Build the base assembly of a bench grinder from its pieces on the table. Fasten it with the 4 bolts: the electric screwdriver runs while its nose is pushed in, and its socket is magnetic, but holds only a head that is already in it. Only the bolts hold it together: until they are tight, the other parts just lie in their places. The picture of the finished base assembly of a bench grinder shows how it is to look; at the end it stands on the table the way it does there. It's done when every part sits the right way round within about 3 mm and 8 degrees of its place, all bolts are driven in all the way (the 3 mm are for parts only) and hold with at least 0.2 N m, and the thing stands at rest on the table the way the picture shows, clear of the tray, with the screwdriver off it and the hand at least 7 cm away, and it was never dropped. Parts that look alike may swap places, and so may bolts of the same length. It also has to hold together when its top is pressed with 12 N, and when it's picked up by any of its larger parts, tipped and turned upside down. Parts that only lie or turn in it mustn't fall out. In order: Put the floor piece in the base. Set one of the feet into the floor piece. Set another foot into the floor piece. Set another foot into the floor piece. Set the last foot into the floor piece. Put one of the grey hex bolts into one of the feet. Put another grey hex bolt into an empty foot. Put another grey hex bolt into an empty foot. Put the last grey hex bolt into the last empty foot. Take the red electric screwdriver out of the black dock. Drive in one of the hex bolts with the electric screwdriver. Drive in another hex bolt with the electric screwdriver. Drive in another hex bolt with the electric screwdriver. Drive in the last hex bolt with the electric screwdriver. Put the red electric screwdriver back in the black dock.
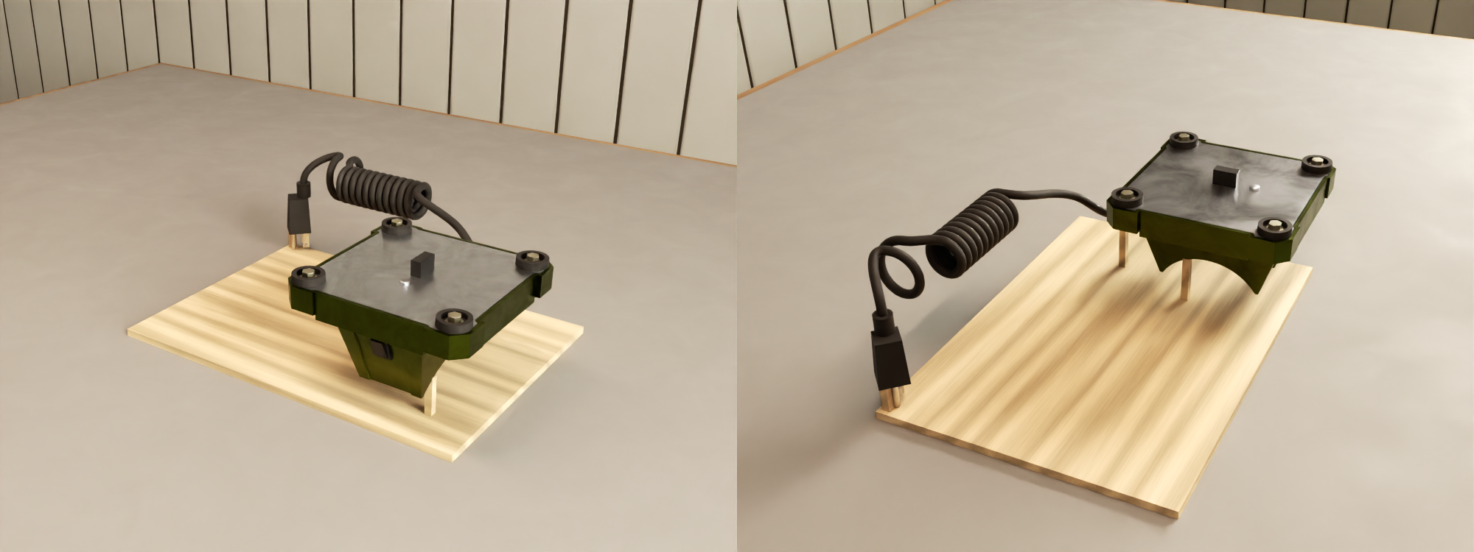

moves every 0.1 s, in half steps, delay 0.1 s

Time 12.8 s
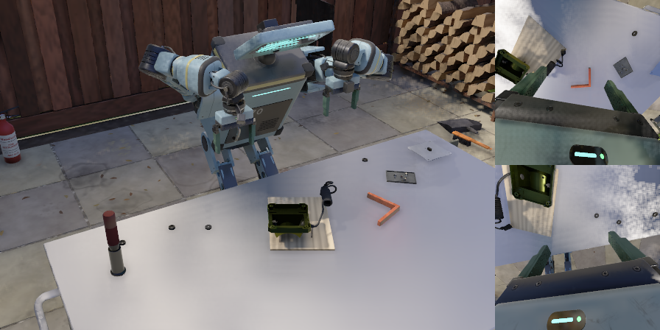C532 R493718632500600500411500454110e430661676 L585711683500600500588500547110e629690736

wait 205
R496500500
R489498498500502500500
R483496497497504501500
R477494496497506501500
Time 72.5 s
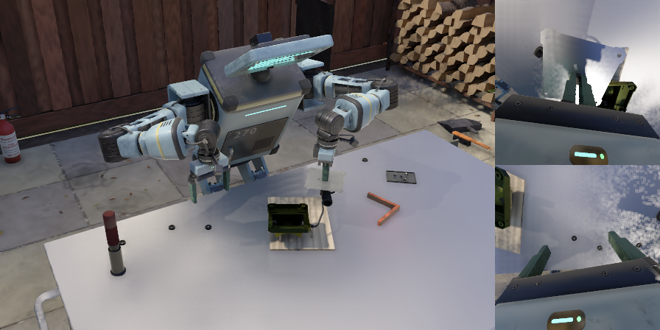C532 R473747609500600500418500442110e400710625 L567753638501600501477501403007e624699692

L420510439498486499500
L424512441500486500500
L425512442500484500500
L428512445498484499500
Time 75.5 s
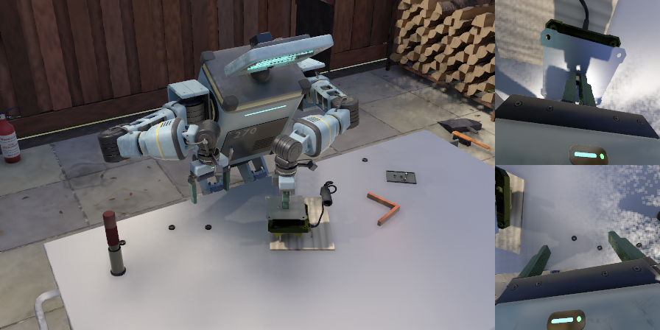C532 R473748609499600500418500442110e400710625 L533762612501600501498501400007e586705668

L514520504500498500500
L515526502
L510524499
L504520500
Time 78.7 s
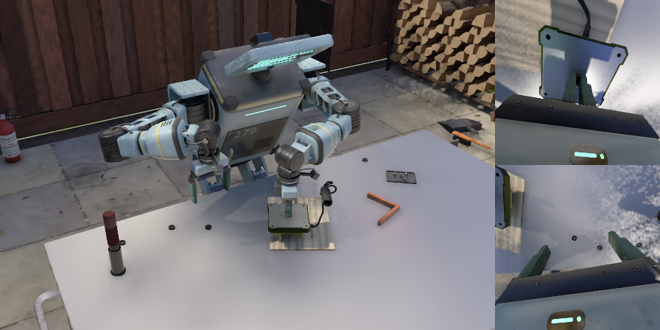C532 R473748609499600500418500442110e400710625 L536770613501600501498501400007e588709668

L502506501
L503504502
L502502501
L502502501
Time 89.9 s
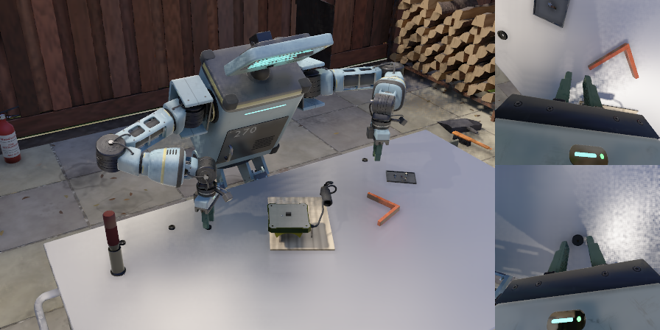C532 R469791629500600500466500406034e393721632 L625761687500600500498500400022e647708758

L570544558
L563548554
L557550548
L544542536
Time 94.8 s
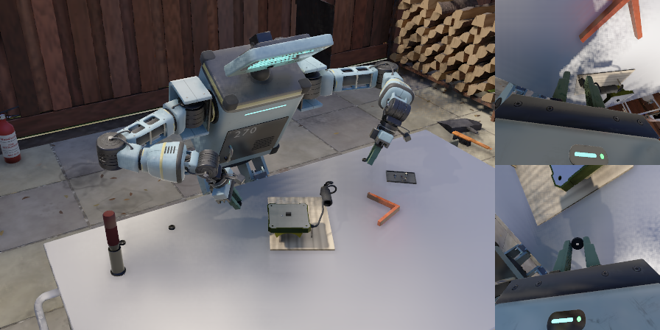C532 R500768631551582527488537408022e396718628 L611760678451584474488465407028e645713769

R591432508519492448500e522520483 L412464436472512535500
R591430503517494447500 L415458435471510534500
R590436505517494447500 L416464441471510534500
R592430501517496447500 L418456442469508533505e506508455
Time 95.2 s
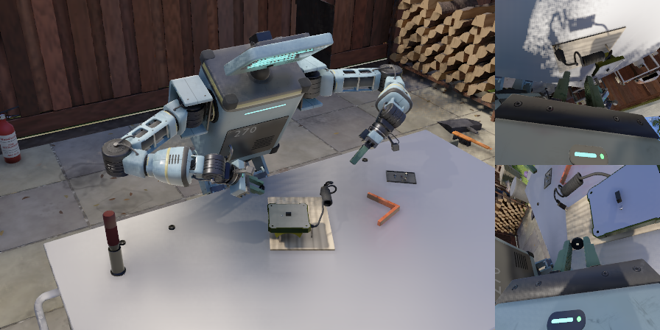C532 R517755632573557539508549413022e401722625 L594753666433565465491446416028e647713762

R591430500518496446500e549548473 L416456441469508533500
R585430502518498443500 L416458441469506533503
R575438503515500448500 L416458441466506533500
R564454506512500456500e556588500 L418458442466504533500
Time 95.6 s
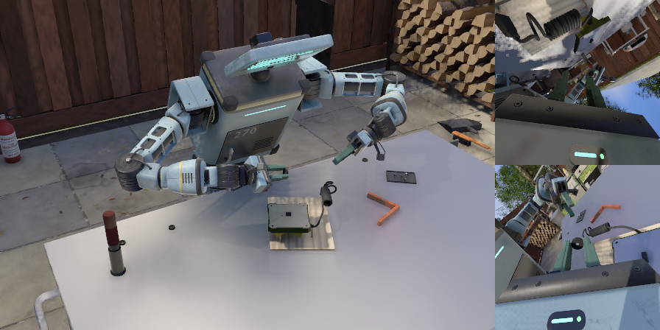C532 R539738633588514546533552421022e414736619 L574743651416534457504425434032e648718747

R552468506508500470500 L424458443468502530500
R547478507505500487500 L431460447471502529500
R542486511 L444466457476500525500
R536494514 L458476468483500518505
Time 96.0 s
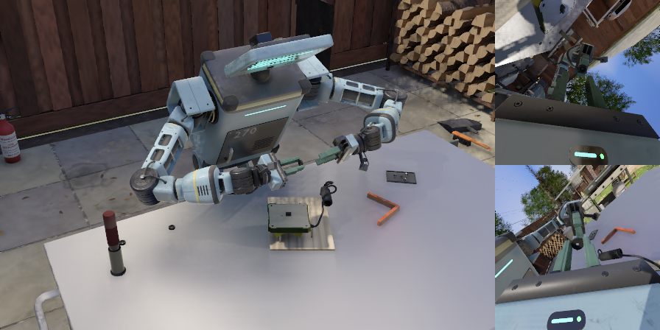C532 R548733634588500547540550423022e423745619 L560735641412509454518416449032e646727736

R523498512 L476486481489500510500
hold
L498500499497498501497
hold
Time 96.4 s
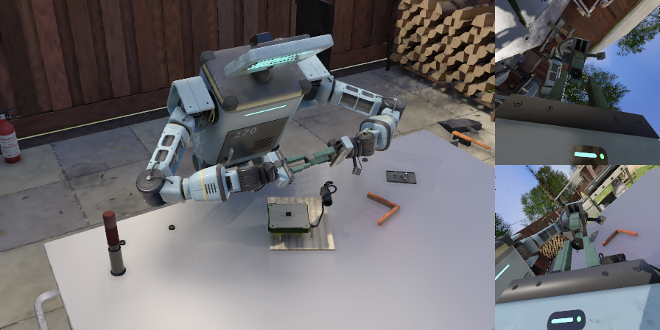C532 R552733636589500546540550423022e428745617 L556732638411500454523414455034e643734730

L500502500500500500500
hold
hold
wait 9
L496498500
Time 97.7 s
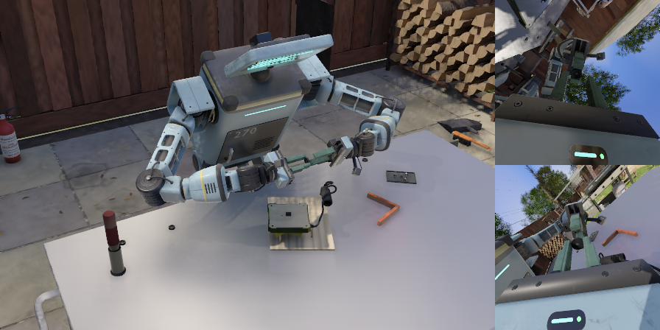C532 R552733636589500547540550423022e428745617 L556732638411500454523414455034e643734730

L486498496
L479500492
L481500493
L487500495
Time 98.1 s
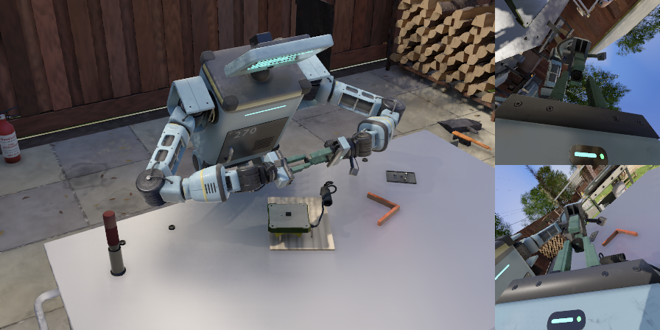C532 R552733636589500547540550423022e428745617 L553732637411500454523414455034e642734728

L492500498
L496500500
L497502498
hold
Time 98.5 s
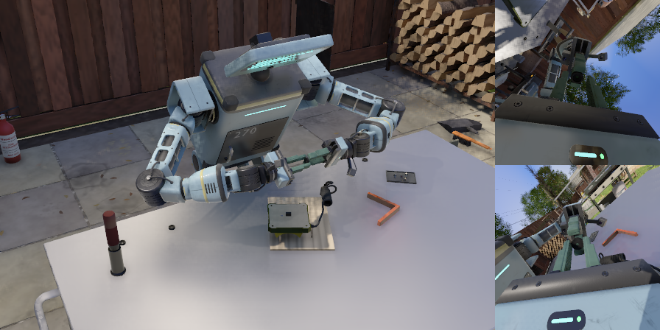C532 R552733636589500547540550423022e428745617 L551732636411500454523414455034e642734727

hold
L500500500500500500466
hold
hold
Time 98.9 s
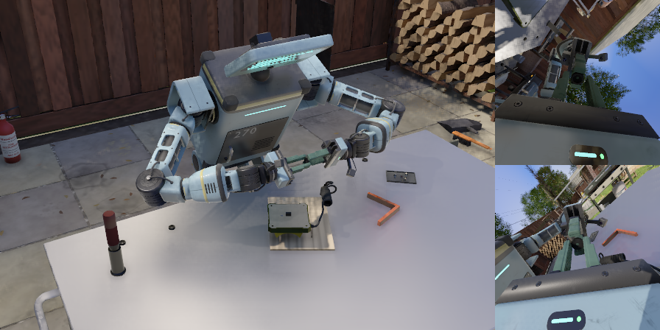C532 R552733636589500547540550423022e428745617 L551732636411500454523414455024e642734726

hold
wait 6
R500500500500500500515
R500500500500500500511
hold
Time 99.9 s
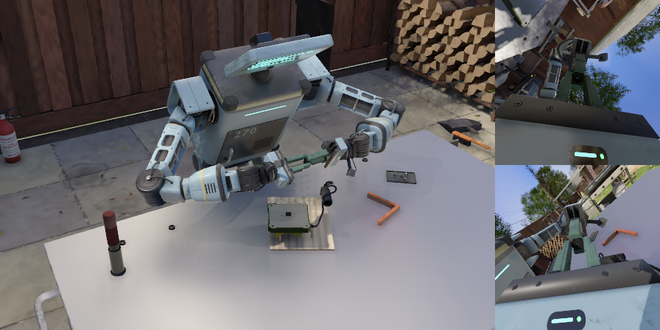C532 R552732636589500547540550423031e428745617 L551732636411500454523414455022e642734726

hold
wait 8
R489502496 L506504501
R470502487 L516514505
R446508482498500503500 L515524502501502487500
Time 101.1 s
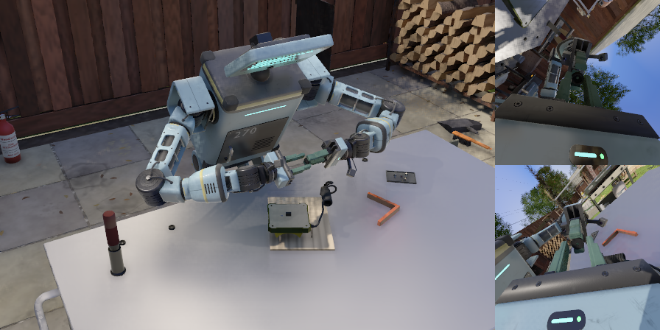C532 R551733636589500546540550423033e427745617 L552733636411500454523414455022e642734727

R426516479493500512500e430470519 L507528497503502464500
R415524479490500520500 L498528492503504448500
R406532481487500525500 L496530491504506442500
R401536483485500529500 L497532489505508440500
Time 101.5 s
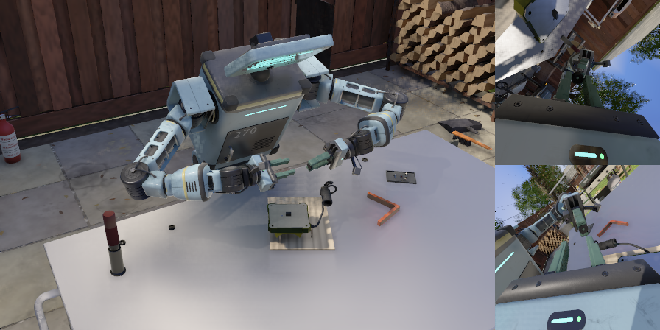C532 R534737631588512546534550420033e408737623 L553739635414525456498411454022e643716722

R401534483484500530500e426438538 L497534489505508440500
R400532485485498529500 L495536488505512440500
R399532486485498529500 L494536487507514441500
R396532487485500529500 L494536487510516441500
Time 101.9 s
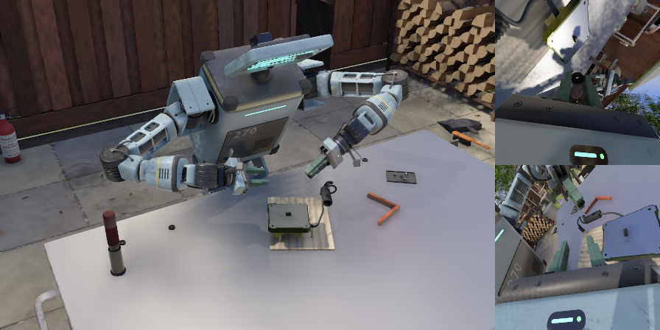C532 R515743627584533543525547415033e396727630 L552746633427558463462421452022e639698713

R398534488485500529500 L495534488510518443500e425414434
R396534487487498530500 L497532489512520444500
R397534485487498530500 L497528489514520445500
R396534483485500529500 L499526490516522446500
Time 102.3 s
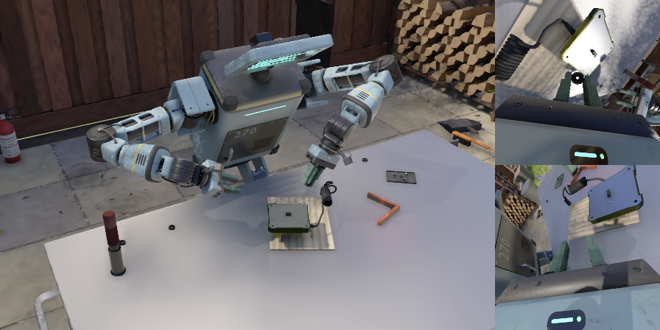C532 R492750625574555539516542411033e384716642 L552753630455586477427449455022e623680699

R395532481485500529500 L501526494519522448500
R394532483484500530500e477462551 L500522496519520453500
R394532486484500530500 L499518497516518461500
R398530488485500529500 L496522495511512474500
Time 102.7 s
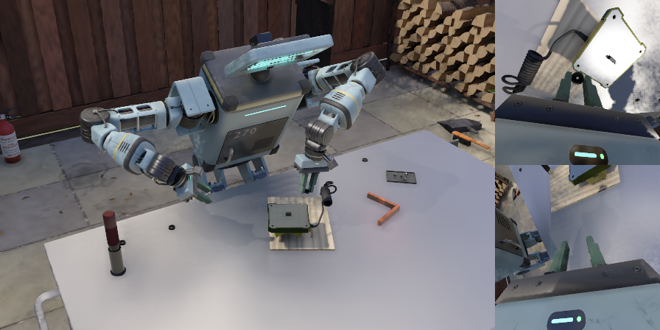C532 R466759620558575530506533406033e377704656 L552760629492600496407491465022e600674684

R397530485485498529500 L493530489504506489500
R395530484487498530500 L493534489
R394528483487500530500e492474537 L497526493
R396528483485500529500 L498516499
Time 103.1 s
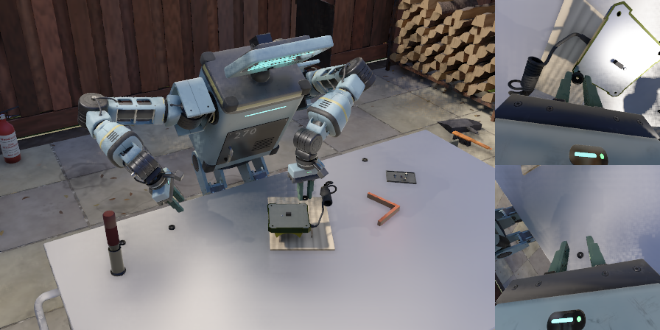C532 R445764617543587523501525403033e375697663 L551765627500600500405500469022e596677680

R396530483485500529500 L497510501
R395530484485500529500 L499508502
R396528483484500530500 L500504500
R401528483485500529500 L500502500
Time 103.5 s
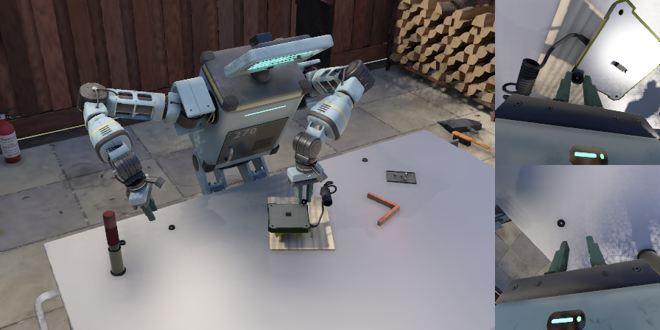C532 R422771613523596513497514401033e374692670 L550768627500600500405500469022e596678679

R406526486486500527500
R420518490489500522500
R443512494491500515500
R467508497494500510500e498500508
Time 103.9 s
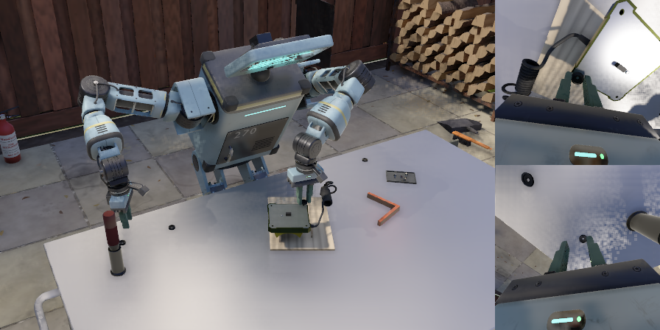C532 R402776610505600503496503400033e375687673 L550768627500600500405500469022e596679679

R487504499
hold
hold
hold
